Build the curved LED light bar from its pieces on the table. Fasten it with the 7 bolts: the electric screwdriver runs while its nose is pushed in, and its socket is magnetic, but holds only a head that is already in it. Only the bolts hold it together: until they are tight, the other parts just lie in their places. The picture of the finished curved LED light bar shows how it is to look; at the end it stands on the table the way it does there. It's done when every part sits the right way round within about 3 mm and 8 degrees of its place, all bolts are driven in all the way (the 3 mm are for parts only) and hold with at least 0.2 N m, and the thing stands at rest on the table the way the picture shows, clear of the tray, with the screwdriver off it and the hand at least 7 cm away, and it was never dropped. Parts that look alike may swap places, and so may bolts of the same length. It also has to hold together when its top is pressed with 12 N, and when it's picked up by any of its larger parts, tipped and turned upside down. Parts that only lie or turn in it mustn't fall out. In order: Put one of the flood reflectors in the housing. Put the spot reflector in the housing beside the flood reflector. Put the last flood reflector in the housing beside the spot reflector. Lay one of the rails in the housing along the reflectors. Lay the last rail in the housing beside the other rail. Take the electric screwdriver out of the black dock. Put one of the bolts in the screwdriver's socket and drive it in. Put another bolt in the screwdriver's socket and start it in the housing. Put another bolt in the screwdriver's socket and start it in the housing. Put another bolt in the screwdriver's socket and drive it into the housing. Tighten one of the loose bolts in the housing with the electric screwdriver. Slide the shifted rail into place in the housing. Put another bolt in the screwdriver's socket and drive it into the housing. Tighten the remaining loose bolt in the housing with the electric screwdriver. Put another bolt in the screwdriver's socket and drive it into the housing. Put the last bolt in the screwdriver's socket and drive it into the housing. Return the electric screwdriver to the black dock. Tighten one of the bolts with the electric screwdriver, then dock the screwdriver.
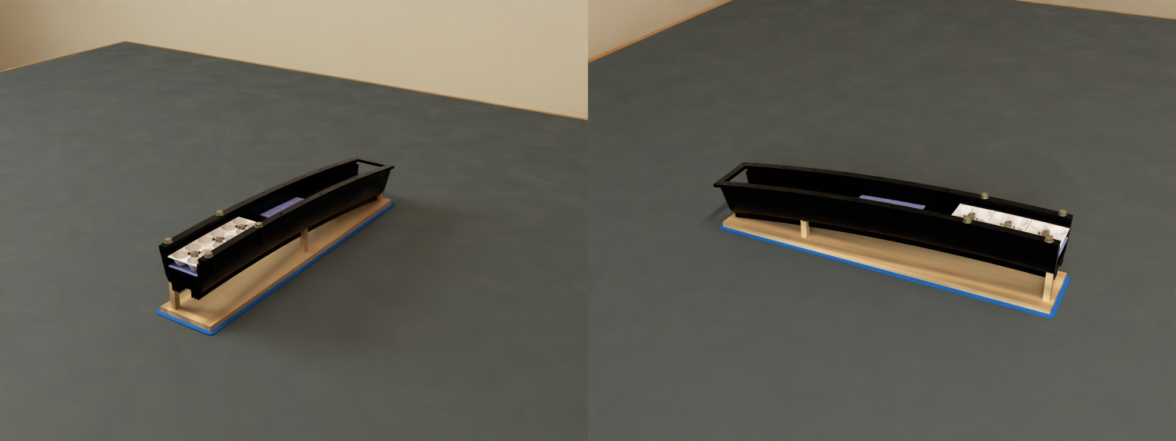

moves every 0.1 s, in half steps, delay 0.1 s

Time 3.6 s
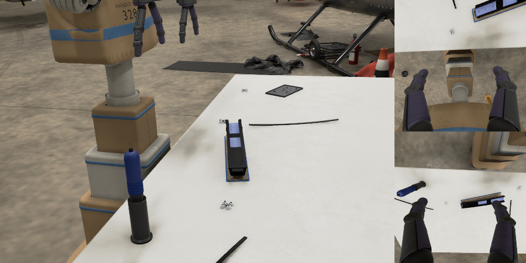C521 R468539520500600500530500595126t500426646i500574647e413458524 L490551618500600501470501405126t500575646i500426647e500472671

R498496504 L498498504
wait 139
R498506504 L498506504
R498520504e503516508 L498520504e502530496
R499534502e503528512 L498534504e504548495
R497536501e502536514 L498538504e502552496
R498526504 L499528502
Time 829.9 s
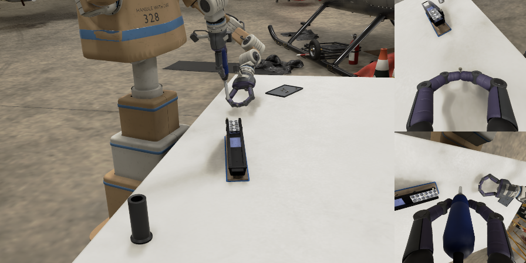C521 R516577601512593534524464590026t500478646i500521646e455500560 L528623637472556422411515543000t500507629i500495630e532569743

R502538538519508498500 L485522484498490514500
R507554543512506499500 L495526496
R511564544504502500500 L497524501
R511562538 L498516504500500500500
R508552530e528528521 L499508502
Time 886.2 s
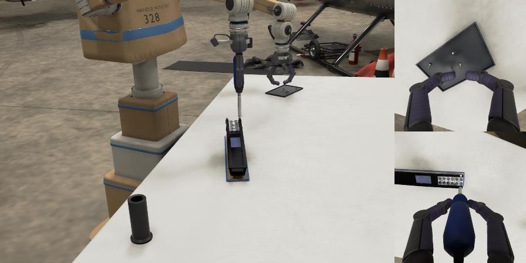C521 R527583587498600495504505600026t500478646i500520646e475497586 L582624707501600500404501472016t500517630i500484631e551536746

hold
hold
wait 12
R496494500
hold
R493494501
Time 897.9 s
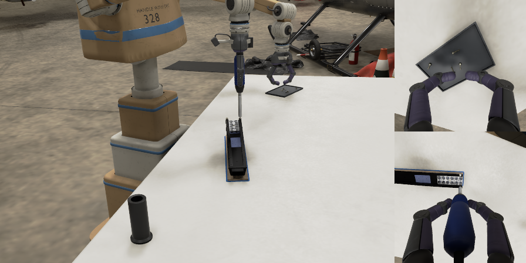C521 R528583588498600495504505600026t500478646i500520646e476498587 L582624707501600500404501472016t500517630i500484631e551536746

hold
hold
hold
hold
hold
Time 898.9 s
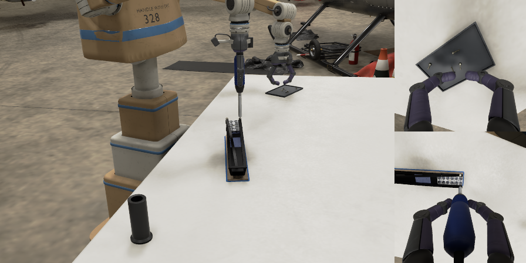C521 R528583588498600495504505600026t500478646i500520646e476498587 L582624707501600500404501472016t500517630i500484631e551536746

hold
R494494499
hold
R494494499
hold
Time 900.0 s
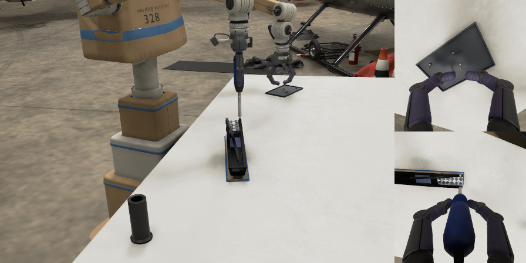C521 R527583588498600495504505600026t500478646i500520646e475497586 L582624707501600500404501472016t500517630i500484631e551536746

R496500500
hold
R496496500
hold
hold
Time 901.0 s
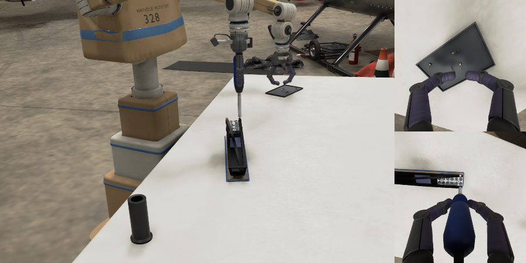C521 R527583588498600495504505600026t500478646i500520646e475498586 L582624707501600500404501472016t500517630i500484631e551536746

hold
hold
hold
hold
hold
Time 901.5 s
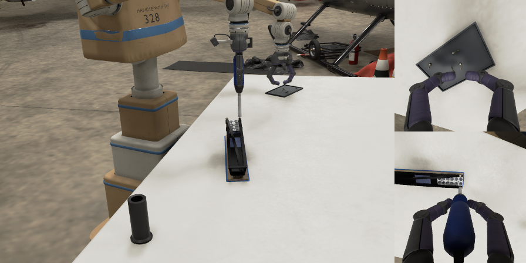C521 R527583588498600495504505600026t500478646i500520646e475498586 L582624707501600500404501472016t500517630i500484631e551536746

hold
hold
hold
hold
hold
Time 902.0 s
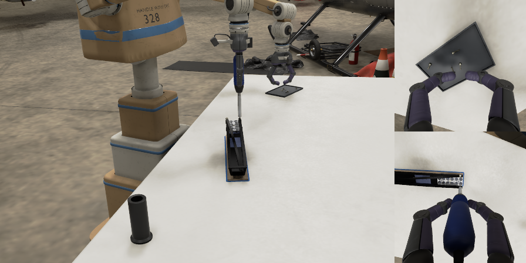C521 R527583588498600495504505600026t500478646i500520646e475498586 L582624707501600500404501472016t500517630i500484631e551536746

hold
hold
hold
hold
hold
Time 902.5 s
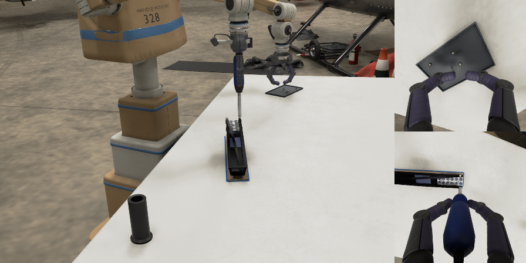C521 R527583588498600495504505600026t500478646i500520646e475498586 L582624707501600500404501472016t500517630i500484631e551536746

hold
hold
hold
hold
hold
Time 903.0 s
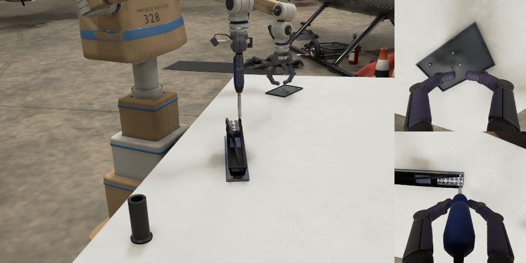C521 R527583588498600495504505600026t500478646i500520646e475498586 L582624707501600500404501472016t500517630i500484631e551536746

hold
hold
hold
hold
hold
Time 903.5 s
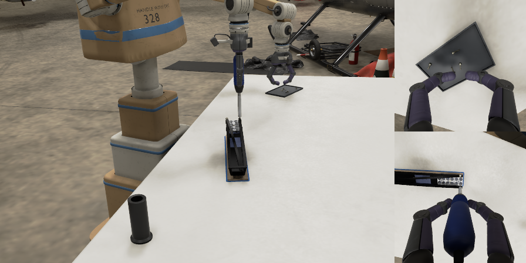C521 R527583588498600495504505600026t500478646i500520646e475498586 L582624707501600500404501472016t500517630i500484631e551536746

R496494500
R496492498
hold
R497496497
hold
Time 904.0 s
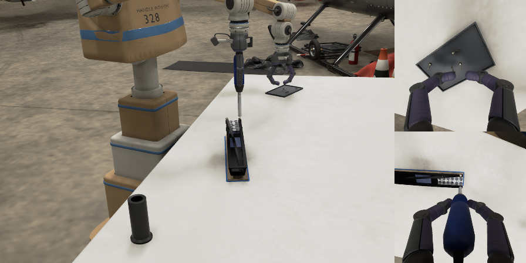C521 R527583587498600495504505600026t500478646i500520646e475497586 L582624707501600500404501472016t500517630i500484631e551536746

hold
hold
R494498499
R494500499
R496500500
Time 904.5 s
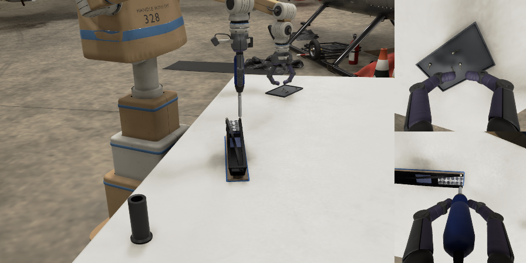C521 R527583587498600495504505600026t500478646i500520646e475498586 L582624707501600500404501472016t500517630i500484631e551536746

R496500500
hold
R496496500
hold
hold
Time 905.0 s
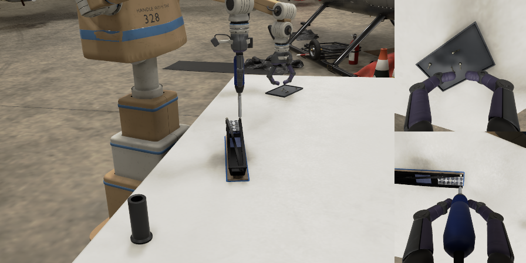C521 R527583587498600495504505600026t500478646i500520646e476498586 L582624707501600500404501472016t500517630i500484631e551536746

hold
hold
hold
hold
hold
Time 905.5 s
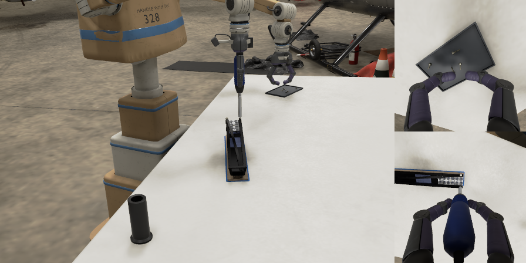C521 R528583587498600495504505600026t500478646i500520646e476498586 L582624707501600500404501472016t500517630i500484631e551536746

hold
hold
hold
hold
hold
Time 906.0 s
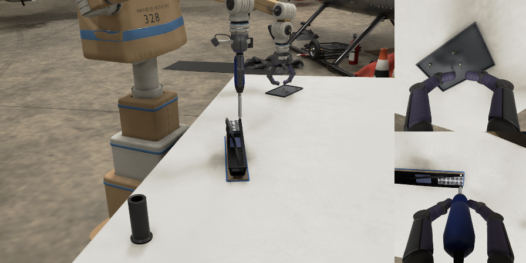C521 R528583587498600495504505600026t500478646i500520646e476498586 L582624707501600500404501472016t500517630i500484631e551536746

hold
hold
hold
hold
hold
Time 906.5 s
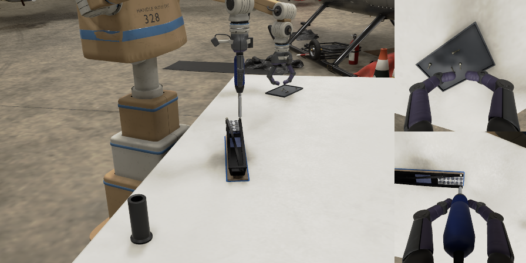C521 R528583587498600495504505600026t500478646i500520646e476498586 L582624707501600500404501472016t500517630i500484631e551536746

hold
hold
hold
hold
hold
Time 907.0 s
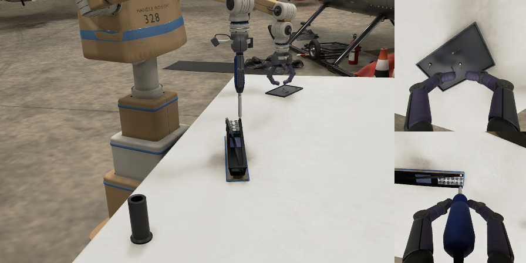C521 R528583587498600495504505600026t500478646i500520646e476498586 L582624707501600500404501472016t500517630i500484631e551536746

hold
hold
hold
hold
hold
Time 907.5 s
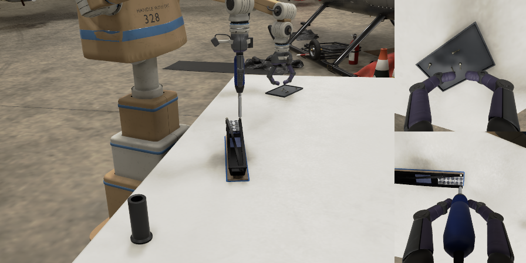C521 R528583587498600495504505600026t500478646i500520646e476498586 L582624707501600500404501472016t500517630i500484631e551536746

hold
hold
hold
hold
hold
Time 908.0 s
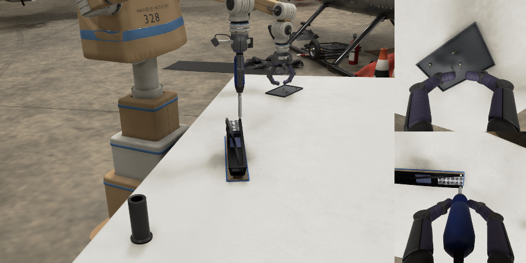C521 R528583587498600495504505600026t500478646i500520646e476498586 L582624707501600500404501472016t500517630i500484631e551536746

R494496499
R494494499
R494492499
hold
R493494501
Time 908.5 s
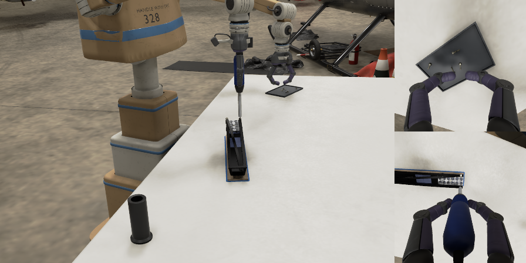C521 R527583587498600495504505600026t500478646i500520646e475498586 L582624707501600500404501472016t500517630i500484631e551536746

hold
hold
R496498498
hold
R496500500
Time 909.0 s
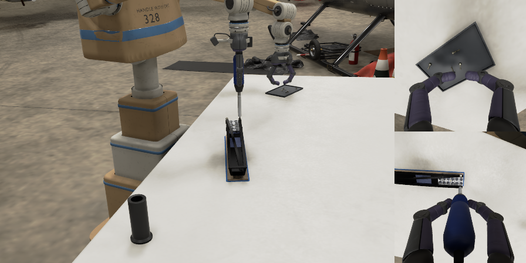C521 R527583587498600495504505600026t500478646i500520646e475497586 L582624707501600500404501472016t500517630i500484631e551536746

R496500500
R496500500
R494500499
R496496500
hold
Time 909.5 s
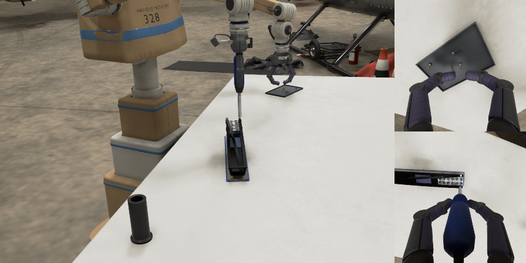C521 R527583587498600495504505600026t500478646i500520646e475498586 L582624707501600500404501472016t500517630i500484631e551536746

hold
hold
hold
hold
hold
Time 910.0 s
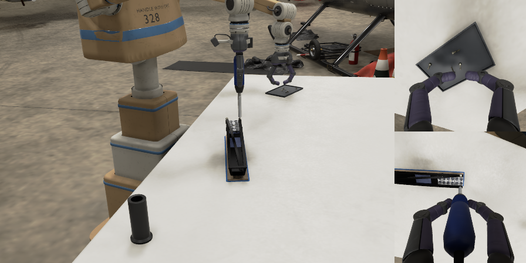C521 R527583587498600495504505600026t500478646i500520646e475498586 L582624707501600500404501472016t500517630i500484631e551536746

hold
hold
hold
hold
hold
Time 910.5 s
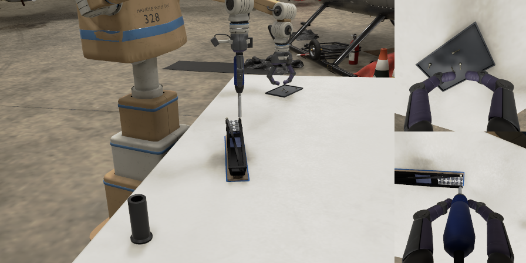C521 R527583587498600495504505600026t500478646i500520646e475498586 L582624707501600500404501472016t500517630i500484631e551536746

hold
hold
hold
hold
hold
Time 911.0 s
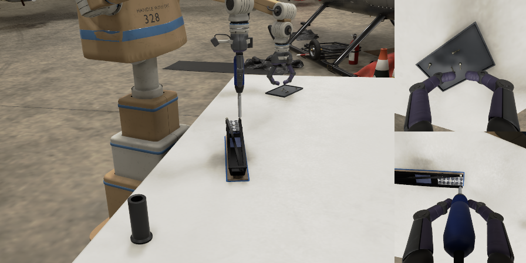C521 R527583587498600495504505600026t500478646i500520646e475498586 L582624707501600500404501472016t500517630i500484631e551536746

hold
hold
hold
hold
hold
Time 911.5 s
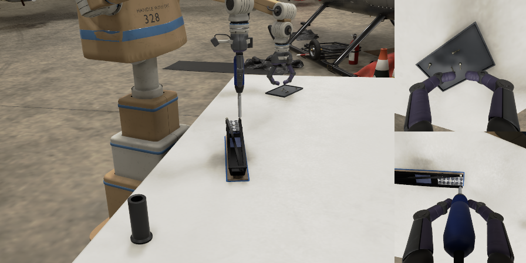C521 R527583587498600495504505600026t500478646i500520646e475498586 L582624707501600500404501472016t500517630i500484631e551536746

hold
hold
hold
hold
hold
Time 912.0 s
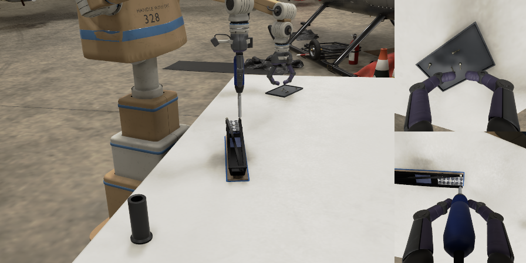C521 R527583587498600495504505600026t500478646i500520646e475498586 L582624707501600500404501472016t500517630i500484631e551536746

hold
hold
hold
hold
hold
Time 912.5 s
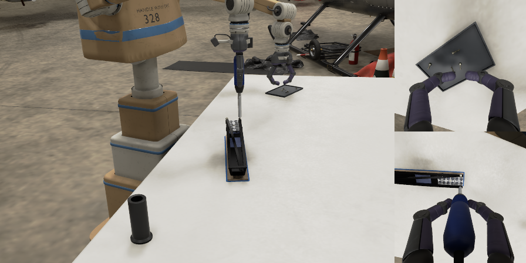C521 R527583587498600495504505600026t500478646i500520646e475498586 L582624707501600500404501472016t500517630i500484631e551536746

hold
hold
hold
hold
hold
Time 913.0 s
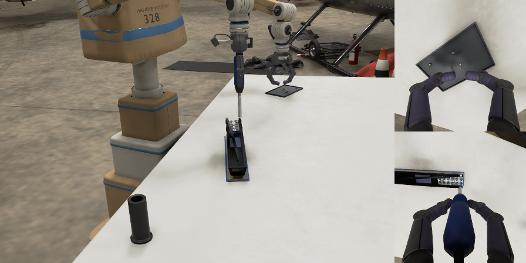C521 R527583587498600495504505600026t500478646i500520646e475498586 L582624707501600500404501472016t500517630i500484631e551536746

hold
hold
hold
hold
hold
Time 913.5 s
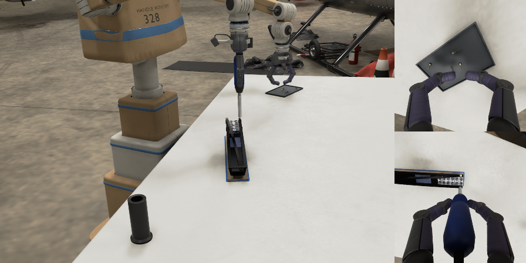C521 R527583587498600495504505600026t500478646i500520646e475498586 L582624707501600500404501472016t500517630i500484631e551536746

hold
hold
hold
hold
hold
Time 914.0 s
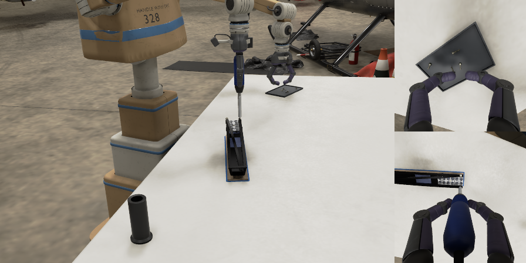C521 R527583587498600495504505600026t500478646i500520646e475498586 L582624707501600500404501472016t500517630i500484631e551536746

hold
hold
hold
hold
hold
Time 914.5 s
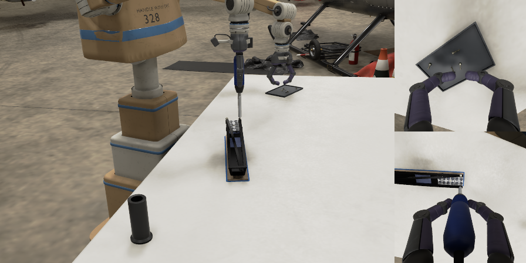C521 R527583587498600495504505600026t500478646i500520646e475498586 L582624707501600500404501472016t500517630i500484631e551536746

R494496499
R494494499
R494492499
hold
R495496502
